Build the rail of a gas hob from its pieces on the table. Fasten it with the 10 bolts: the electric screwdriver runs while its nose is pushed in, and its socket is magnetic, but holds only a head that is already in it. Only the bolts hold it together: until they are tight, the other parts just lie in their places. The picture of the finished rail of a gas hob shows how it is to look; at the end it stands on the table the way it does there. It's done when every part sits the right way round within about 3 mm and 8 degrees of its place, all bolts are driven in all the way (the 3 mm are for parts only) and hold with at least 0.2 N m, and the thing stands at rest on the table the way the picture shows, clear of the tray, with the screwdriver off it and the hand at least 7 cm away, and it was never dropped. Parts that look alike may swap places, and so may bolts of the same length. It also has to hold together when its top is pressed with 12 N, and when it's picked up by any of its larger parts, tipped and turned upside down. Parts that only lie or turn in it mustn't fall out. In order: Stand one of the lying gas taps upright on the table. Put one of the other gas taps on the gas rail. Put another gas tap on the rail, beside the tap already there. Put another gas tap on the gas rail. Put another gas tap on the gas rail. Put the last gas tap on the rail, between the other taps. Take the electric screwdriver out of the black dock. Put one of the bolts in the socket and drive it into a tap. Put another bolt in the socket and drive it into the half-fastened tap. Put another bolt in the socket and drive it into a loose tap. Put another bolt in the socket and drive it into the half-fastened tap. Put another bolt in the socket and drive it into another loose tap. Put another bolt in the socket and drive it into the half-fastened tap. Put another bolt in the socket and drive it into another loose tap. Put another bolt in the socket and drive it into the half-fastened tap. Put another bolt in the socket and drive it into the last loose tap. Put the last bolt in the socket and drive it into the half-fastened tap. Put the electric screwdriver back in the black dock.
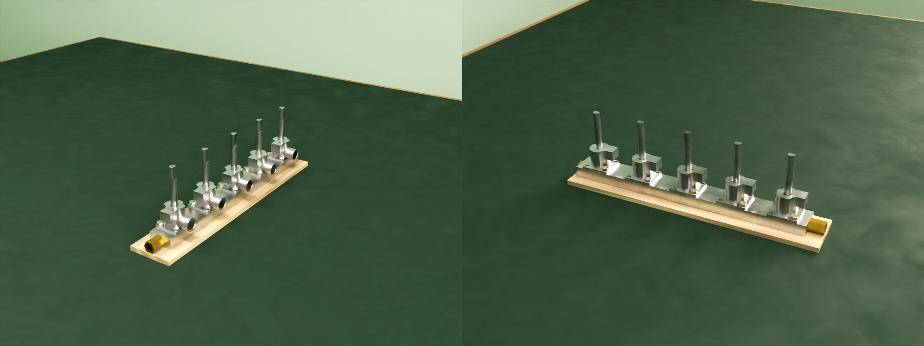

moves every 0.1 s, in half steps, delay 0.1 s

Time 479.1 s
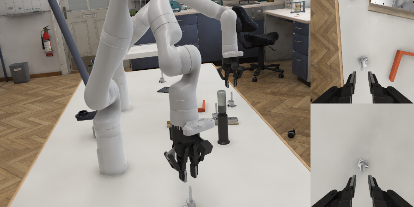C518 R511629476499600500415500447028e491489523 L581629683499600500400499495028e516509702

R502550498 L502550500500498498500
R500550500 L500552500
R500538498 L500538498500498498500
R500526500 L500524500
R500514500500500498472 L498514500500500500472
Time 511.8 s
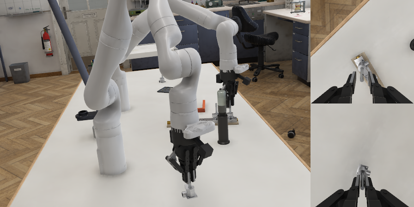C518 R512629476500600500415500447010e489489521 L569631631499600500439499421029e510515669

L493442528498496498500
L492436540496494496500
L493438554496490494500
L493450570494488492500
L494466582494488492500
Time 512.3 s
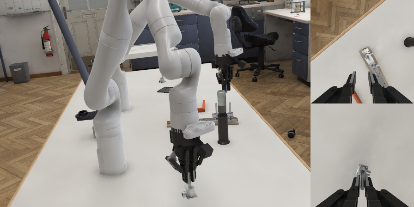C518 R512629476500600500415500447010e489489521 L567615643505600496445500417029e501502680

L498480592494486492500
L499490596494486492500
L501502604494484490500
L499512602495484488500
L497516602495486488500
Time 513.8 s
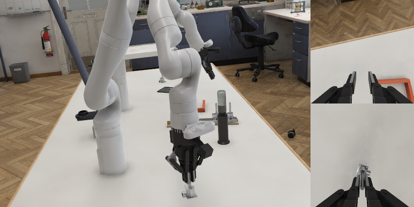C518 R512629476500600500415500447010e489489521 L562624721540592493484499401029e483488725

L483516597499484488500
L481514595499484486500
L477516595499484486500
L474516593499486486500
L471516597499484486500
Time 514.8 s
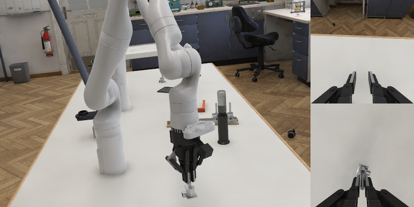C518 R512629476500600500415500447010e489489521 L548632773560580508513500401029e459502775

L457516598503484486500
L456518594503484486500
L456518594503482486500e407562564
L452518592503482486500
L450520590505484486500
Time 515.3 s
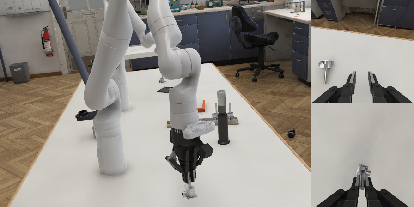C518 R512629476500600500415500447010e489489521 L536637798567572519528500404029e436516792

L454520584505486488500
L460518578503486488500
L467512567502488490500
L471508553502492492500
L482502535502494494500
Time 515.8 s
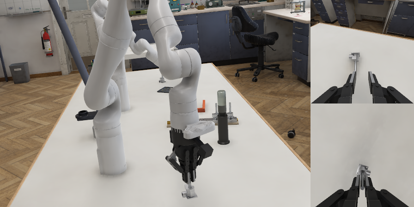C518 R512629476500600500415500447010e489489521 L526641817571564529538499407029e417530799

L489504522
L498502508502498500500
L498500504502498500500
hold
L500500500
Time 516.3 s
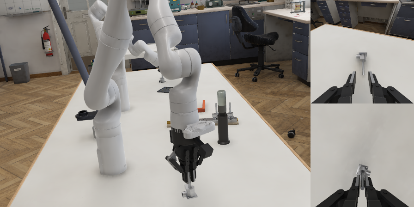C518 R512629476500600500415500447010e489489521 L524641820571563531540500408029e414532799

hold
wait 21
L506506502
L514514507
L528526509
L537532512
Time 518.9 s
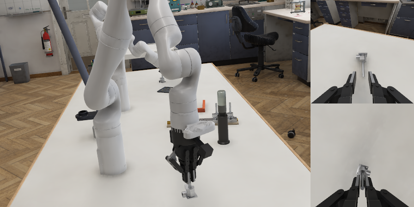C518 R512629476500600500415500447010e489489521 L527644821571563531540500408029e418535801

L538532510
L529526511
L520518509
L512510503500500500471
L502504504
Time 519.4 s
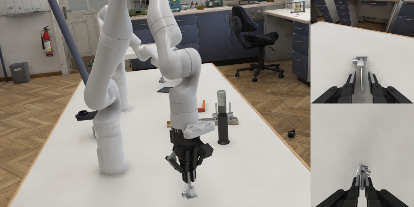C518 R512629476500600500416500447010e489489521 L534650823571563531540500408029e425540806

hold
hold
L500500498
hold
hold
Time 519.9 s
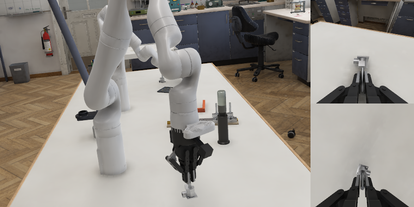C518 R512629476500600500415500447010e489489521 L534650823571563531540500408007e426540806

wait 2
L500492500
L500482500
L500462502
L500450500
L500452502
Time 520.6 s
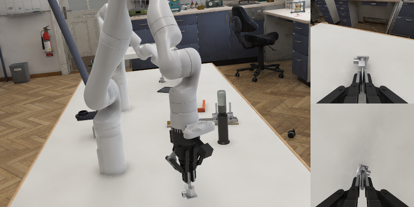C518 R512629476500600500415500447010e489489521 L534645823571563531540500408007e425534802

L500468500
L500484500
hold
hold
hold
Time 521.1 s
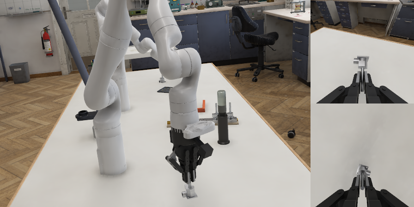C518 R512629476500600500415500447010e489489521 L534639823571563531540500408007e425529800

Le545464482
hold
hold
hold
hold
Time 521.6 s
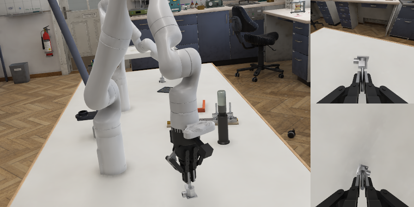C518 R512629476500600500416500447010e489489521 L534639823571563531540500408007e431525798

hold
hold
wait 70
L500498496500502500500
L500496490498506502500
L501494478498512506500
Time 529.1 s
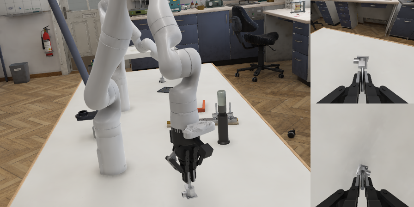C518 R512629476500600500415500447010e489489521 L534639822571564529538500408007e430524798

L502488464498518508500
L502484450497526512500
L499482442495534516500
L499482436495538518500
L497480430497540520500
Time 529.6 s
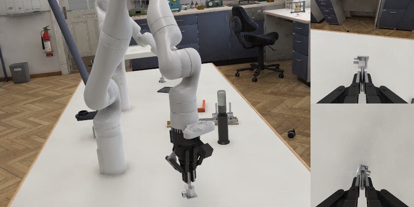C518 R512629476500600500415500447010e489489521 L534635809568572510514500401007e425520794

L500478424499542520500e503482486
L500478416501546522500
L500480408501550522500
L500478408505550524500
L502478410507550524500
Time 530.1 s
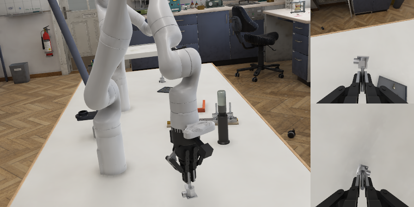C518 R512629476500600500415500447010e489489521 L534629787551585486473501404007e430514790

L504478410509550522500
L500482410511552523500
L500484408513552521500
L500486408515550519500e571476473
L500486408517550519500
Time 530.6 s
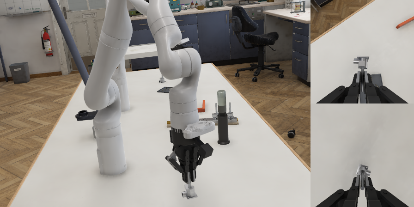C518 R512629476500600500415500447010e489489521 L534625763526594479433502426007e447507783

L498486410517550517500
L498486410519550515500
L498488412519550513500
L500488410522550509500
L498490410524550507500
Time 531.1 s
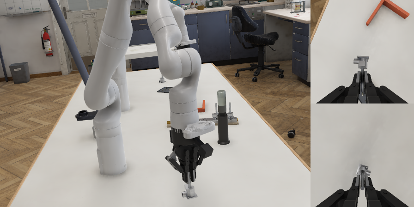C518 R512629476500600500415500447010e489489521 L534621740506599489407501464007e466500771

L500492410524550505500
L500494412524548505500e569488435
L500498412524548503500
L502498410524548499500
L504498410522550495500
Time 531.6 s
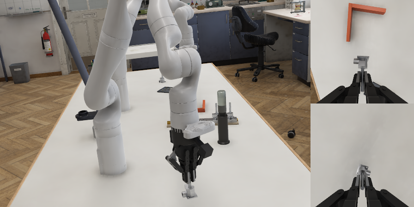C518 R512629476500600500415500447010e489489521 L534620716502599511400501508007e484496752

L504500410522550493500
L504502412522550491500
L500502414522548491500e550504416
L500502414521548489500
L500504414519550487500
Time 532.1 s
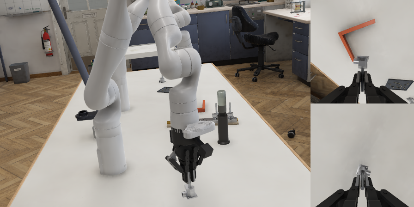C518 R512629476500600500415500447010e489489521 L535621693518595526414502552007e498496730

L500510414519550483500
L500512412517550481500
L502512410515550481500e530520407
L506510412513550481500
L504512412511548478500
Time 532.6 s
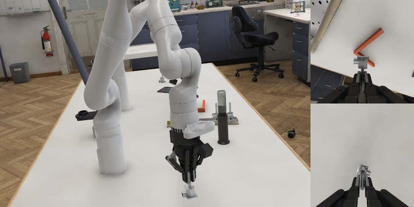C518 R512629476500600500416500447010e489489521 L536623670545585526447502585007e506500706

L502510410509548478500
L502514410507550476500
L504516412505550476500e520538419
L504522418503546478500
L503524428501540480500
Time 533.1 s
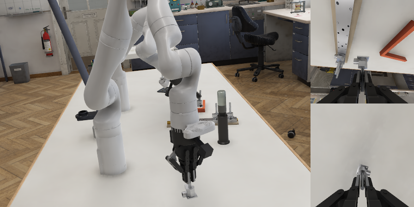C518 R512629476500600500415500447010e489489521 L537627647569572506488503599007e510508683

L503526440501534484500
L500524452499526488500
L499522470498516492500
L499518482498510494500
L500514494
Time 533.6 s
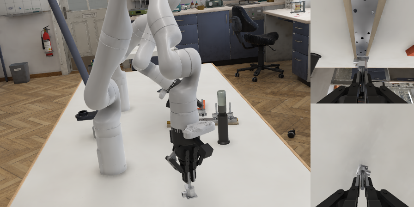C518 R512629476500600500415500447010e489489521 L537633635576565491509503599007e514518672

L500508498
L502504502
hold
hold
hold
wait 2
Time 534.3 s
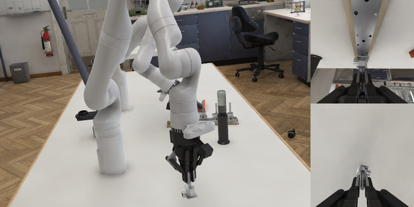C518 R512629476500600500415500447010e489489521 L538634635576564490510503599007e515519671

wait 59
L500502498
L500506498
L500510498
L500510498
L498508498
L498508500
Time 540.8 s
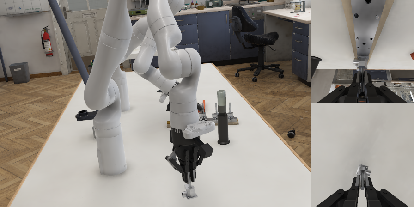C518 R512629476500600500415500447010e489489521 L538636635576564490510503599007e515521669

L500506500
L500504500
L500502500
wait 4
Le475482485
hold
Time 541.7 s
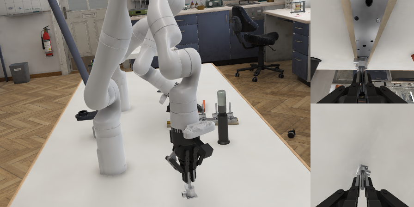C518 R512629476500600500415500447010e489489521 L538637635576564490510504599007e514521667

hold
hold
hold
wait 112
R500500504 L500502500500500500520
R499500512500498500500
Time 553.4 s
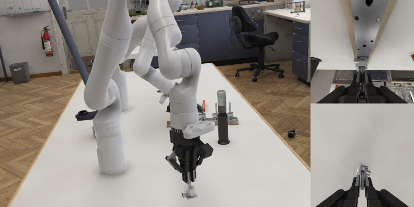C518 R512629476500600500415500447010e489489521 L537637635576564490510504599011e513520666

R501500526500494500500
R500498540500492500500
R501498558500488502500
R503498574498484500500
R504498590500480500500 L498498500
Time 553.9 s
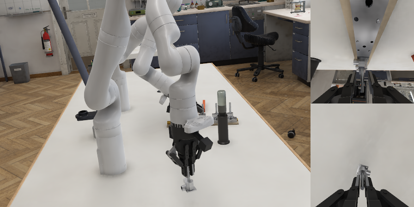C518 R512629488500600500421500439010e486486528 L538638635576564490510503599028e513520666

R503494596500480500500 L494494502
R507494598500478502500 L486488503
R509496603500478502500 L480480507
R515498605500478500500 L473470517502494502500
R519500605500478500500 L471462531502486504500
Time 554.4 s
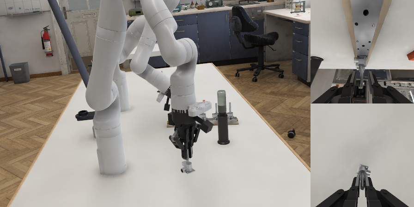C518 R514628515500600499434499425010e479482540 L533633637576565491508503600028e509516667

R519500605502478500500 L470460545500478506500
R517498603502478500500 L475462561500470508500
R513498601502478500500 L480466577502462510500
R507498598500478500500 L488474592499454514500
R499498598500480500500 L489484600497448514500e489464566
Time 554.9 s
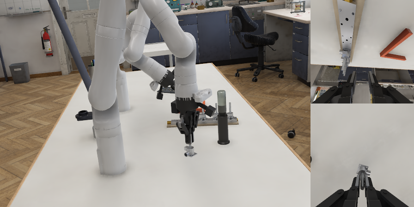C518 R518628542499600499451499413010e476482549 L527624654570570512480503598028e500502677

R493500598500480500500 L489490606497444514500
R489500598502480500500 L489496606495444514500
R485496599502478500500 L493502604493444514500
R483494601502478500500 L493504606493446514500
R481492601500478500500 L493498608493446514500
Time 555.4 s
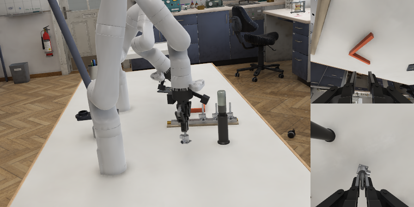C518 R515627568499600499468499405010e473481557 L524623681549579537436503577028e498496695

R481494601500478500500 L493498608491448512500e484480587
R487498604500478500500 L493500604490448510500
R495500606502478500500 L491502606490450508500
R497498606502478500500 L489502606490452508500
R497498606502478500500 L485504607490452508500
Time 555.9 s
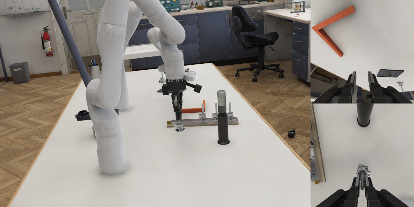C518 R512626596500600499488499401010e475483567 L521623709522586546408502540028e491490716

R495504604500478500500 L483504605488452505500
R493506602500478500500 L479504603488454503500e457488568
R495500602500478500500 L473502603488454501500
R499496598502480500500 L471502603488454501500
R500504590500482500500 L471504605488452499500
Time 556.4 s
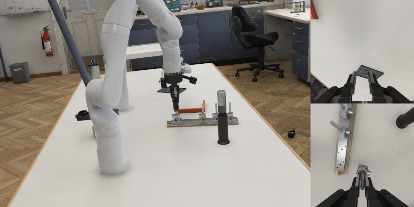C518 R510626623500600499508499400010e478488581 L515624736500591541400501498028e479487733

R500512578500484500500 L473502605488452499500
R501516564500486500500 L473500605488452497500
R504516546502490500500 L475500603488450495500e459504556
R503516530502494500500 L477502603488450495500
R503514518 L479502603488450495500
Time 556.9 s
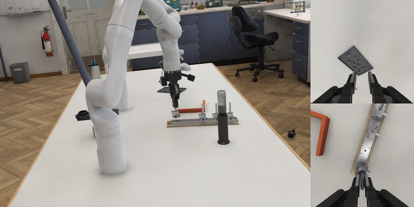C518 R511630638500600498519498402010e482494592 L508625763487596527411501454028e468488747

R502510506 L479500603488448493500
R500508500 L479500601488448491500
L483502601490450492500
L485504603490450490500
L483508607492448490500
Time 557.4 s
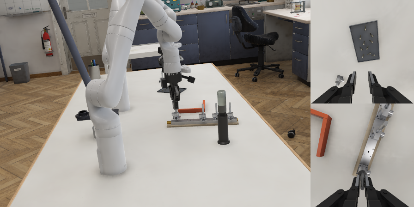C518 R511632639500600499519499402010e483495593 L503625790486599510442500419028e460493761

L483508611494448490500
L489506610495450488500e475536561
L489502606497452488500
L487504598497454488500
L490504582499460488500
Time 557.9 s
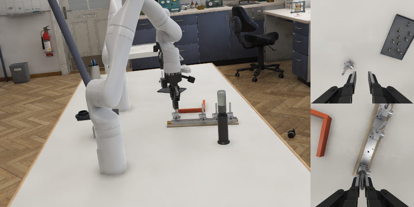C518 R511632639500600499519499402010e483495593 L500626818494600500484499401028e455501776

L489504566500466490500
L494504544500476494500
L497502530500486496500
L499498520500492498500
hold
